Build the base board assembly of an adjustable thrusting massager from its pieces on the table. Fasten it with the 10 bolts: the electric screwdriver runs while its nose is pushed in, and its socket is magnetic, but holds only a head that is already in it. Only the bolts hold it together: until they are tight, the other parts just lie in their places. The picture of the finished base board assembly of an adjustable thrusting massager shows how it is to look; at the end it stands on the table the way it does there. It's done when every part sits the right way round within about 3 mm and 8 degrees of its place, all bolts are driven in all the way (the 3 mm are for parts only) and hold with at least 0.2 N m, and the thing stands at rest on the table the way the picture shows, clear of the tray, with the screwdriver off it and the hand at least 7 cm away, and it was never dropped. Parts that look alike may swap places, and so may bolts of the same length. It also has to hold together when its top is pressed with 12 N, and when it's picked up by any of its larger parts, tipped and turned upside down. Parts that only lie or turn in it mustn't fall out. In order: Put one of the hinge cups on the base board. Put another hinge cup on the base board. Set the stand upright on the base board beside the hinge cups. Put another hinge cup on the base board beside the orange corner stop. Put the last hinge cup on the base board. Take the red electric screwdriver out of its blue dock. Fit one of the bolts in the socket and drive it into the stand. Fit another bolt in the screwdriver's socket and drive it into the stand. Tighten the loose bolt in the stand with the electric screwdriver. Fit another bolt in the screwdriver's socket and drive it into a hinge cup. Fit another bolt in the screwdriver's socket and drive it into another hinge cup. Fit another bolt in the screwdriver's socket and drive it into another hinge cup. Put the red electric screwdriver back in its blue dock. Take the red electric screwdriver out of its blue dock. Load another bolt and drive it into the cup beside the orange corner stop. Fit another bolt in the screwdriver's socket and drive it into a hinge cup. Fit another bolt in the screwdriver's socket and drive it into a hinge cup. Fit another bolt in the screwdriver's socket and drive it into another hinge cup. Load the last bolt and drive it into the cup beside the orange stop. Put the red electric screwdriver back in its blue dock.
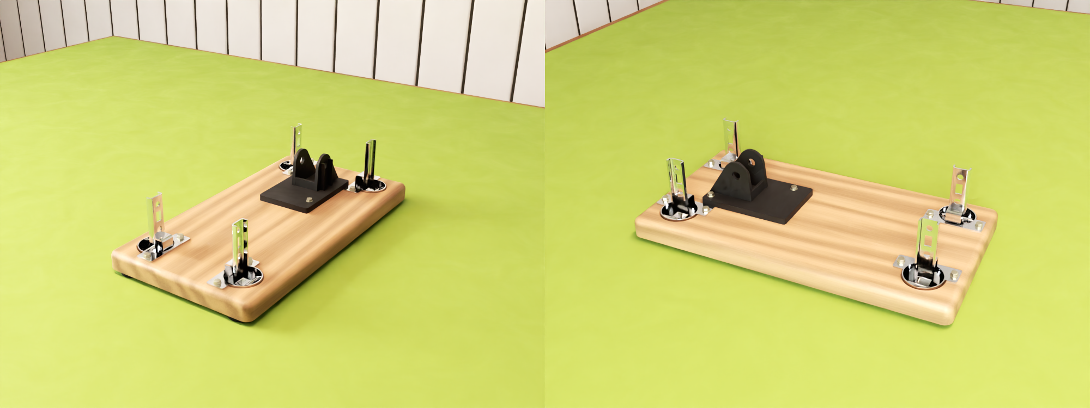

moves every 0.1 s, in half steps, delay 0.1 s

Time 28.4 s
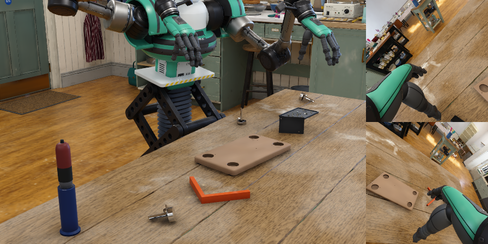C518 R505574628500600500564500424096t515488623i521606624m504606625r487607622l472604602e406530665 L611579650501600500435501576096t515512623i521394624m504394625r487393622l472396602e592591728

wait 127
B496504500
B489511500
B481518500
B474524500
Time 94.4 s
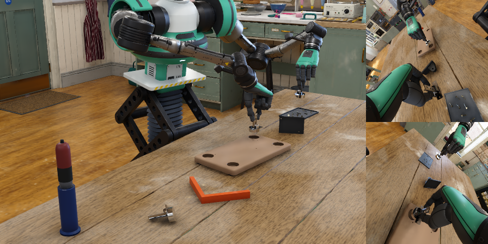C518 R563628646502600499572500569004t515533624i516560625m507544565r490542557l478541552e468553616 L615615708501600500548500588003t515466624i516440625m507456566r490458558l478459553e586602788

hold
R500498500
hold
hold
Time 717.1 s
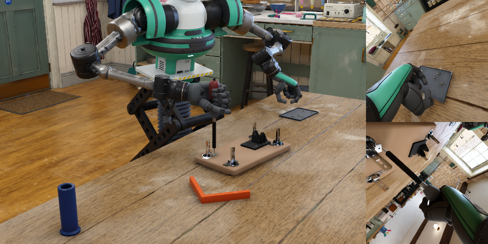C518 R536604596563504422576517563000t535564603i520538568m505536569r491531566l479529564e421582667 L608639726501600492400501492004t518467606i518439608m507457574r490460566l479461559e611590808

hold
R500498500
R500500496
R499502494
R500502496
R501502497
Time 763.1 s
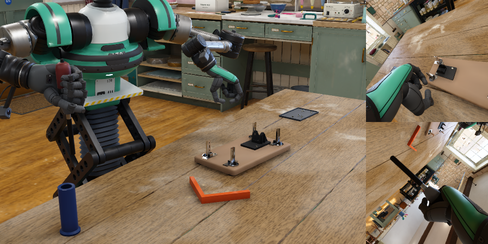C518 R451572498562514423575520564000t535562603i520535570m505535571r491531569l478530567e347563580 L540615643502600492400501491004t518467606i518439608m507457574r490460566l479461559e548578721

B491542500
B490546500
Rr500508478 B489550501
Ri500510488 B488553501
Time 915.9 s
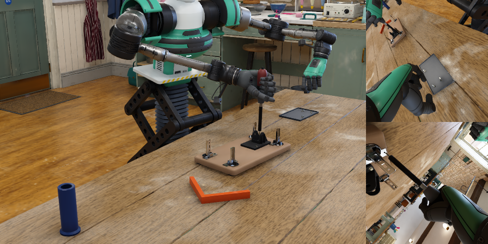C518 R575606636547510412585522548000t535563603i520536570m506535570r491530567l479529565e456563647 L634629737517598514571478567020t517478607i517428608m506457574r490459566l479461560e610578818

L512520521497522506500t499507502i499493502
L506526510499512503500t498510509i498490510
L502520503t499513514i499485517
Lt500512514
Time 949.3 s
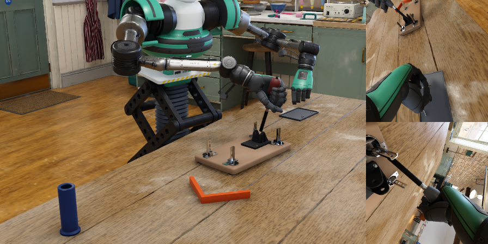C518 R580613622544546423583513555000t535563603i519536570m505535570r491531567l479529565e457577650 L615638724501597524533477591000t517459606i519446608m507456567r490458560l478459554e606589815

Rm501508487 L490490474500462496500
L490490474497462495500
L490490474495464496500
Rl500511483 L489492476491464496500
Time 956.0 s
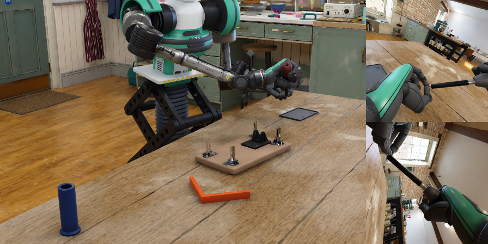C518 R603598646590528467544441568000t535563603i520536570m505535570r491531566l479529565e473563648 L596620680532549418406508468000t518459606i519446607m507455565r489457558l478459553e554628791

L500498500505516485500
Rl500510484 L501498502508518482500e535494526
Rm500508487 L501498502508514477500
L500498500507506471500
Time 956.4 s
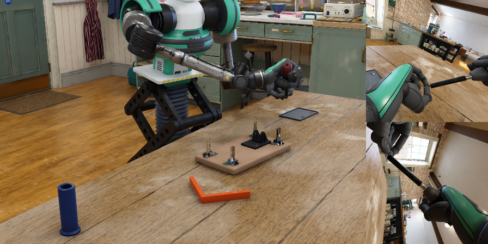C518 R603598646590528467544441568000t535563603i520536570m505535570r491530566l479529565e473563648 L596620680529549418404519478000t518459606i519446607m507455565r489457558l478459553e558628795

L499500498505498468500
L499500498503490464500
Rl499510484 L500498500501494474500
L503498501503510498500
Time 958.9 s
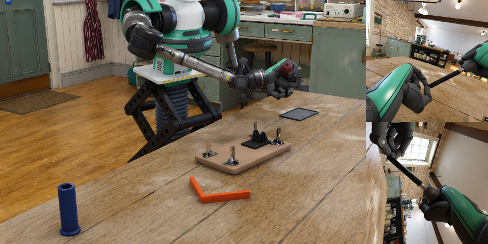C518 R603598646590528467544441568000t536563603i520536570m505535570r491530566l479529565e473563648 L596619679530548418408537489000t518459606i519446608m507455565r489457558l478459553e563626799

L501504506m500501503l501500502
Rm500508487 L503506510r500500502l501501502
L501508511t500499499i500501500m499500502r500501502l500501502
L502508512m499500502
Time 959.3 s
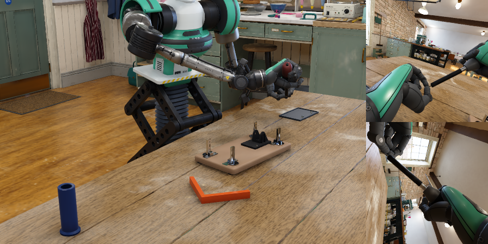C518 R603598646590528467544441568000t535563603i519537570m505535570r491531566l479529565e473563648 L596620680530548418408537489000t518459606i519446608m507457568r490458560l479460555e563626800

L502508512m500500502r500500501l500500501
L500506509t499500500r500500501
Ri501507486 Lm500500501l501500501
Lm500500501r500500501
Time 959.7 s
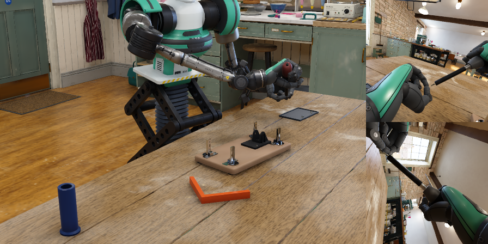C518 R603598646590528467544441568000t535563603i519537570m505535570r491531566l479529565e473563648 L597622682530548418408537489000t518459606i519446608m507457570r490459562l479460556e563626802

hold
L500498500
Rm501508487l500510483
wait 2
Ri502507487
hold
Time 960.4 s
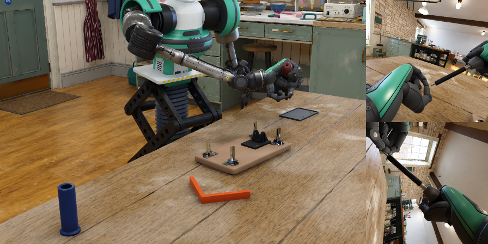C518 R603598646590528467544441568000t535563603i520537570m506535570r491530566l479529565e473563648 L597622682530548418408537489000t518459606i519446608m507457570r490459563l479460557e563626802

Rm500508487 Lm500500501
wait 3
Ri501507486
hold
Rm499508487
hold
hold
Rl499510484
Ri500508487
hold
Rr500510484
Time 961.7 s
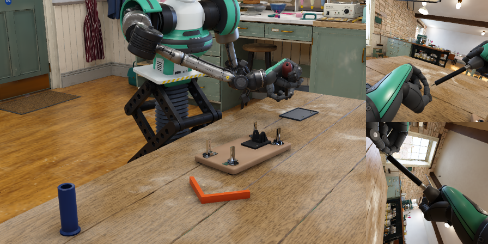C518 R603598646590528467544441568000t535563603i520537570m505535570r491531566l479529565e473563648 L597622682530548418408537489000t518459606i519446608m507457571r490459563l479460557e563626802

Rm500508487
hold
Ri501507486
hold
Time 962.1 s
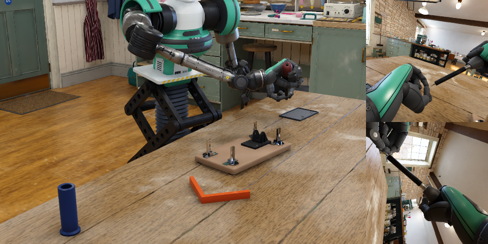C518 R603598646590528467544441568000t535563603i519537570m505535570r491531566l479529565e473563648 L597622682530548418408537489000t518459606i519446608m507457571r490459563l479460557e563626802

hold
Rr499510484
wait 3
Rm501508487
hold
hold
Ri501507486
Rm500508487
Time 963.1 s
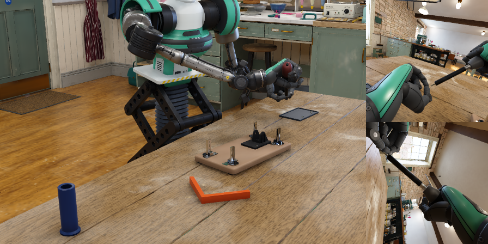C518 R603598646590528467544441568000t535563603i520537570m506535570r491530566l479529565e473563648 L597622682530548418408537489000t518459606i519446608m507457571r490459563l479460557e563626802

Rr498510484
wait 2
R498496497 L501500502502502499500t500498499i500503498r500500501l500500501
R496482484l500510483 L503500505508506498500t501491495i502509495m500499499r500500499l500500499
R492470470497500502500 L508498509514510497500t502484490i503514490m500500498r500500498l500499498
R490468466487500505500 L515498514521516493500t503481486i504518486m500500497r500500497l500500498
R489474472474500508500m499508487 L519500517527520491500t503480486m500500497r500500497l500500498
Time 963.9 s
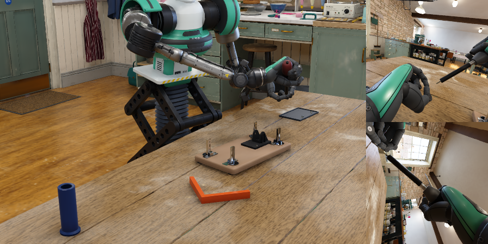C518 R602595643590528466544442569000t535563603i520537570m506535570r491530566l479529565e472561648 L597622683527552419408539494000t518458606i520447607m507456570r490459562l479460556e566625804

R490480478468502509500r499510485 L519500517530522492500i504517487m500500497r500499497l500499498
R490482483464502509500 L519498517530524492500m500500497r500499497l500499498
R490484483464502509500 L517498518530524492500m500500497l500499498
R490484483465502511500 L518500520530524492500i504518487r500499498l500499498e566454523
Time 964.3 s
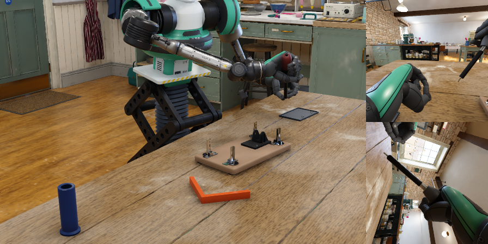C518 R600590637588524460547461579000t535563603i520537570m505535570r491531566l479529565e469555647 L601623687519567428412543517000t517457605i519448607m507457566r490458558l478459553e577619809

R487484482463500512500m500508487 L519498517529522490500m500499498
R487482482462500510500e492466502 L519498517529522490500r500499499
R488484484464502509500 L519498517530524492500t504481486m500499499
R491488484465502511500 L519498517530524492500
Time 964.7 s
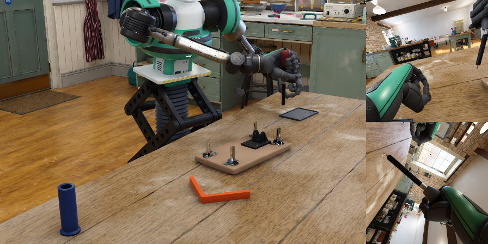C518 R598587633586518453549487586000t535563603i520537570m505535570r491531566l479529565e467550647 L605624691513580442419543541000t517457605i519448607m507456563r490457556l478458551e589610813

R491502484466502510500 L518502520528526493500
R494512485470500508500 L517502518528526493500
R494530490479500507500 L519500517527526494500
R496542493487500505500r500510484e503520498 L519500517527528494500
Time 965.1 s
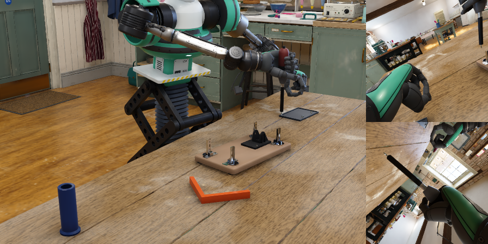C518 R596587629585510449550512586000t535563603i520537570m505535570r491531566l479529565e466548648 L609624695509590458431536563000t517457605i519448607m507455563r490457556l478458551e599598816

R497550499i502507487l499510484e505530497 L519500517525530495500
R501548502 L519500517525530495500
R501544502 L519498517523530496500
R499542503m500508487e507526501 L519500517523530496500
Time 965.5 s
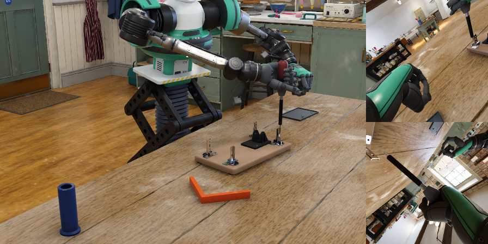C518 R596597628585509448550518585000t536563603i520537570m505535570r491531566l479529565e467554647 L613625699506596474448525582000t517457605i519448607m507455563r490457556l478458551e606589817

R497534502 L517502518521532497500
R498524501r499509484 L517504518521532497500
R498512501i501507487 L520502519521532497500
L520502519521532497500t504483488i504516488m500499499r500499498l500499499
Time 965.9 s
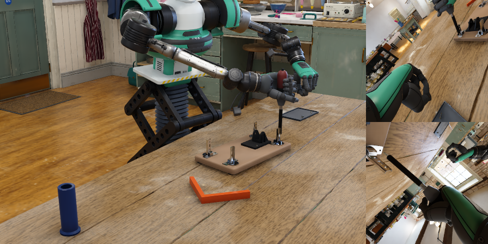C518 R596604628585509448550518585000t536563603i520537570m505535570r491531566l479529565e468559647 L617626703505599490469511594000t517457605i519448607m507455563r490457556l478458551e609582817

L521500520520534498500r500499499l500500499
L520502519518534499500t504482488
L518502520518534499500t503488492i503511492m500502503r500502502l500501501
Ri500507486r498509484 L516504521515536498500t501498498i500502498m500504506r500504505l501502504
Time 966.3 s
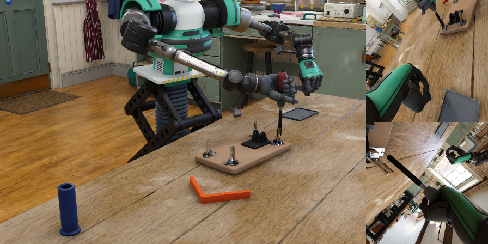C518 R596605628585509448550518585000t536563603i520537570m505535570r491531566l479529565e468559647 L621626708505600503493497600000t517457606i519448607m507454562r490456555l478458550e611580815

L519502521512536498500t501510502i499491500m499500507r500501507l501503508
Rl500510484 L521502525512536498500t500505501i499496501m500500506r500501505l501501505
L523502524511538499500t500509502i499493501m500500503l500500502
L521504525509538500500t500504500i500497501m500500502r500500502l500500502
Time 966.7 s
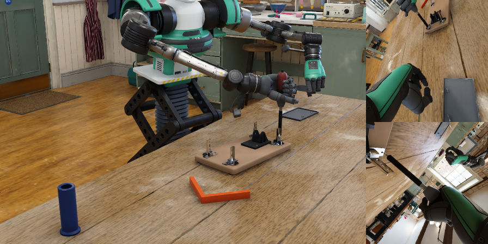C518 R595605628585509448550518585000t535563603i520537570m505535570r491531566l479529565e468559647 L625627713509599512518487597000t518463606i518443607m506456570r490459562l479461557e612580812

L520502523507538501500t500508501i499492500m500500502r500500502
L520502523505538502500t500503500i499497500m500500502r500500502
Rr499510484 L520504523504538502500t500506499i499494499m500500502r500500502l500500501
L521504525502538503500t500502499i500498499m500500502
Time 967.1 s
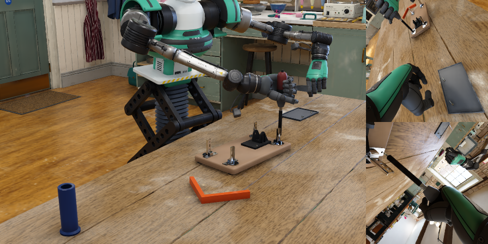C518 R595605628585509448550518585000t535563603i520537570m505535570r491531566l479529565e468559647 L630628718512598514545482587008t517470607i518436608m507457572r490459565l478461559e612580810

Ri501507486 L522504527501538502500t499507501i499493500r500500501
Rm501508487 L522504527501538502500t500503500i500497500
L519504526502538503500t499508500i499493500
Rr499510484 L516508523504534502500t500503499i500498500
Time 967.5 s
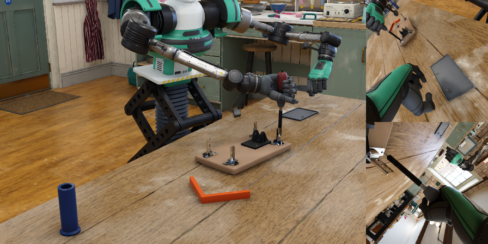C518 R596605628585509448550518585000t535563603i520537570m506535570r491531566l479529565e468559647 L635629723514598511568482571017t517475607i517430608m507457574r490459566l478461559e613581808

L512518516503524501500t499507500i499493500
L507526508502512499500t498510507i498490507
Rm500508487 L502520503500504500500t498513513i498485515
Rl499510484 Lt499514515i499487515
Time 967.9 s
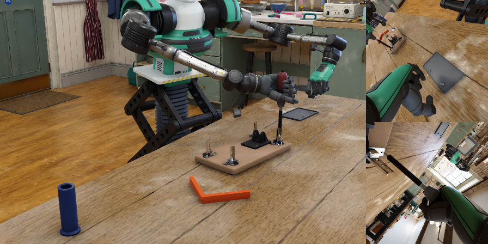C518 R596605628585509448550518585000t535563603i520537570m506535570r491531566l479529565e468559647 L638633727515598510580482557029t516484609i516422610m507457574r490459566l478461559e613582805

L498500501500500500500t501509510
Lt503504505i501497503
L500498500t500500501
Lt501501500
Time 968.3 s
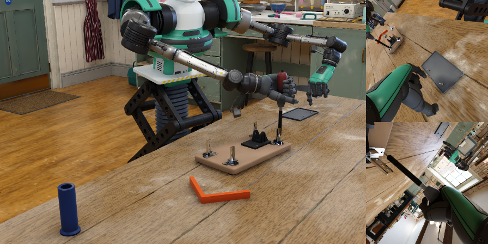C518 R595605628585509448550518585000t535563603i520537570m506535570r491531566l479529565e468559647 L637634727515598510580482557050t516498624i515408625m507457574r490459566l478461559e613582805

Lt499502500
Rm499508487 Lt499502500
hold
hold
Ri502507487
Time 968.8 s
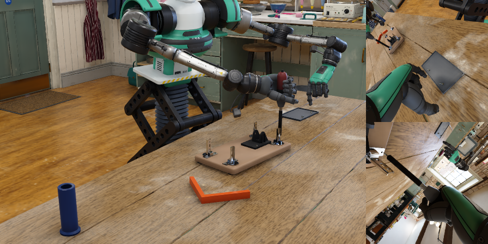C518 R596605628585509448550518585000t535563603i520537570m505535570r491531566l479529565e468559647 L638634727515598510580482557052t515499624i515407625m507457574r490459566l478461559e613582805

hold
hold
Rr500510484
hold
Ri501507487m500508487
hold
hold
Rr499509484
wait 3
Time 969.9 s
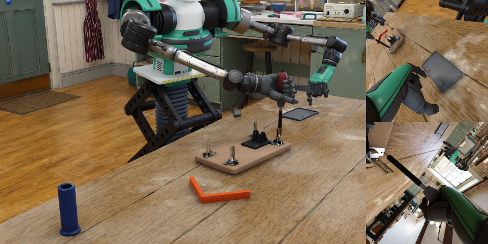C518 R596605628585509448550518585000t536563603i520537570m505535570r491531566l479529565e468559647 L638634727515598510580482557052t515499624i515407625m507457574r490459566l478461559e613582805

hold
hold
Ri500507486r499509484
hold
Rm501508488
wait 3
Rm500508487
hold
hold
Rl500510483
Ri501507487r498509484
hold
hold
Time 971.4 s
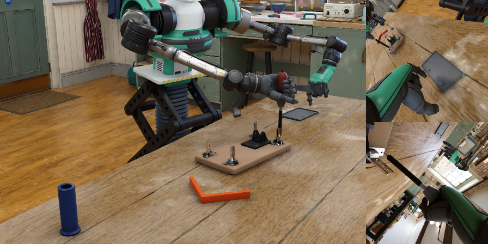C518 R596605628585509448550518585000t535563603i520537570m506535570r491531566l479529565e468559647 L638634727515598510580482557052t515499624i515407625m507457574r490459566l478461559e613582805

Rm499508487
hold
hold
Rr499509484
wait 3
Rm500507487
Rr500510484
Rl499510484
hold
R502500499
R503504498m501508487
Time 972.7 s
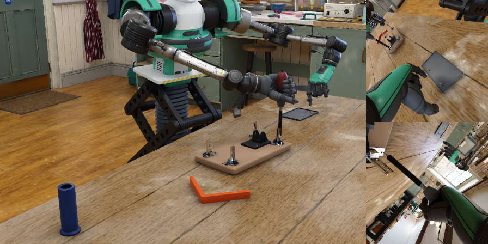C518 R596605628585509448550518585000t535563603i520537570m505535570r491531566l479529565e468559647 L638634727515598510580482557052t515499624i515407625m507457574r490459566l478461559e613582805

Ri502507486
hold
R498498501
R498500501r499509484
R500504500m500507487
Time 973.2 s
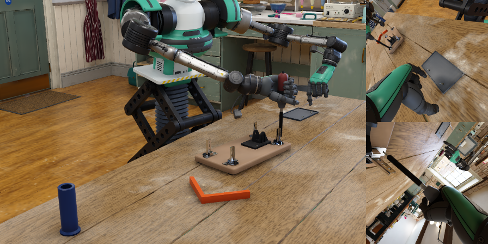C518 R596606628585509448550518585000t536563603i520537570m506535570r491531566l479529565e469560647 L638634727515598510580482557052t515499624i515407625m507457574r490459566l478461559e613582805

Ri501507486
R500502500r498509484
hold
Rm499508487
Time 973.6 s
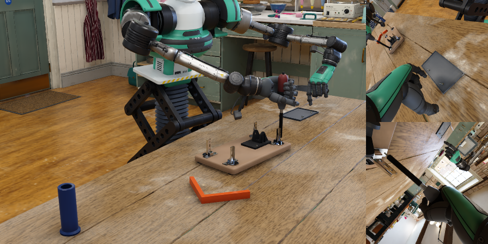C518 R596607628585509448550518585000t536563603i520536570m506535570r491531566l479529565e469560647 L638634727515598510580482557052t515499624i515407625m507457574r490459566l478461559e613582805

hold
hold
Ri500507487
R499502503l500510484
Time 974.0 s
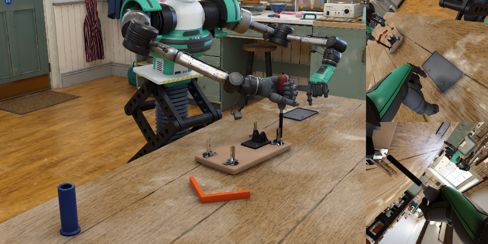C518 R596607628585509448550518585000t536563603i520536570m505535570r491531566l479529565e469560647 L638634727515598510580482557052t515499624i515407625m507457574r490459566l478461559e613582805

R499508503
R498512501
R500512500r499510484
R500514500
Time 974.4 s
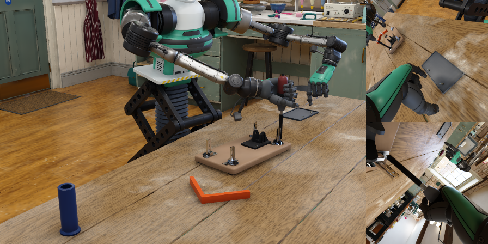C518 R596608628585509448550518585000t535563603i519537570m505535570r491531566l479529565e469561647 L638634727515598510580482557052t515499624i515407625m507457574r490459566l478461559e613582805

R500514500497500499500m500507487
R498512501i501507486r500510484
hold
R499512498
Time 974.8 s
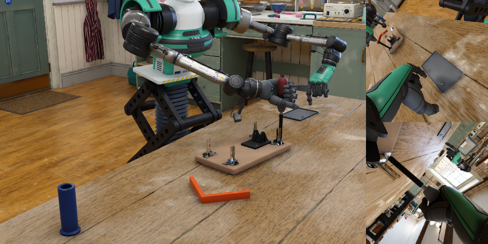C518 R596609628585509448550518585000t535563603i520537570m505535570r491531566l479529565e469562648 L637634727515598510580482557052t515499624i515407625m507457574r490459566l478461559e613582805

R500514500499500498500m501507487
R500512500498500497500
R498512501
hold
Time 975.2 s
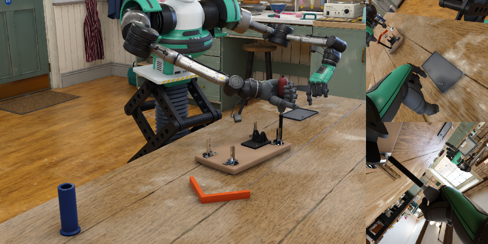C518 R596609628585508448550518585000t535563603i520536570m506535570r491531566l479529565e470562648 L637634727515598510580482557052t515499624i515407625m507457574r490459566l478461559e613582805

hold
R499514498i502507487
hold
R500512500r499509484l499510484
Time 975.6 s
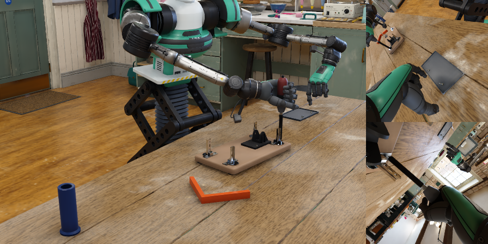C518 R596609628585508448550518585000t535563603i520536570m506535570r491531566l479529565e469562648 L637634727515598510580482557052t515499624i515407625m507457574r490459566l478461559e613582805

R500512500
Rm500508487
hold
R500512500
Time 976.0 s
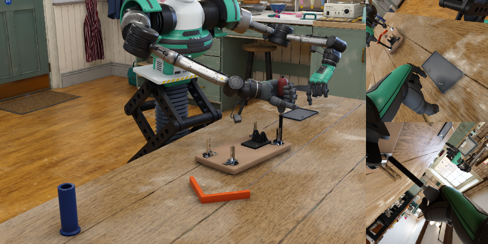C518 R596610628585508448550518585000t536563603i520536570m506535570r491531566l479529565e470562648 L637634727515598510580482557052t515499624i515407625m507457574r490459566l478461559e613582805

Ri501508487
R499512498
R499514498
Rm499507487
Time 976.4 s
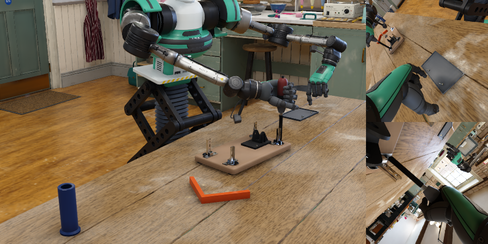C518 R596610628585508448550518585000t535563603i520537570m506535570r491531566l479529565e470563648 L637634727515598510580482557052t515499624i515407625m507457574r490459566l478461559e613582805

R500512500
hold
hold
R499512498
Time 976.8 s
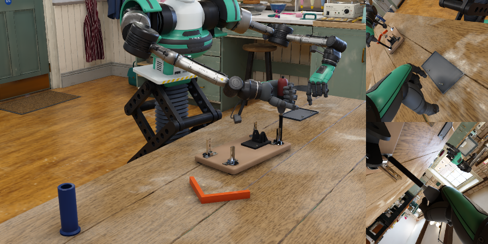C518 R596610628585508448550518585000t535563603i520537570m505535570r491531566l478529565e470563648 L637634727515598510580482557052t515499624i515407625m507457574r490459566l478461559e613582805

hold
R500512500m500508487
R500512500
hold
